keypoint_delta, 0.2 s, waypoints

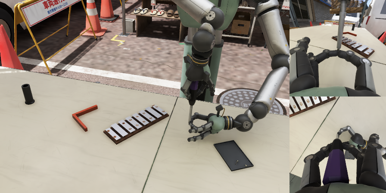R 196 587 894, -3 100 7, 89 -1 46, 21, tips 0 -22 144, 23 87 142, 0 17 145, -23 78 145. L 192 730 893, -100 0 -1, -1 0 100, 0, tips 0 8 129, 23 -78 145, 0 -6 131, -23 -78 145. Base. Camera 808, 0 56 83, 100 -1 0

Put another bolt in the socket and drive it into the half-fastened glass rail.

R500498500512499507486500493t500523491i500502498m500465479 L500500500t500497499i500500500m500505497r500500500 B500500500
